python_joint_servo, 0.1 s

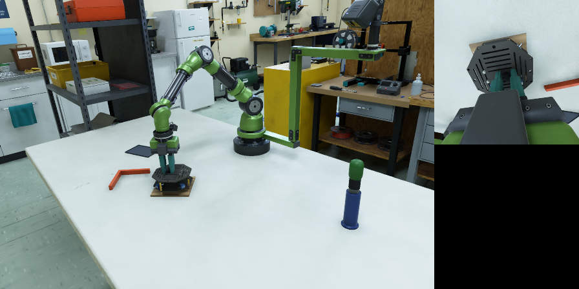R joints 20 39 34 92 -44 68 -42, 462 32 76, -1 0 -100, 71 -70 0, 19. Camera 946 965 590, -56 -73 -38, -77 63 -6
arm.servo_j([0.352, 0.684, 0.599, 1.600, -0.763, 1.179, -0.731])
arm.gripper.move(0.019)

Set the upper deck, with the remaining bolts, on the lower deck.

arm.servo_j([0.351, 0.684, 0.598, 1.599, -0.763, 1.180, -0.732])
arm.gripper.move(0.028)
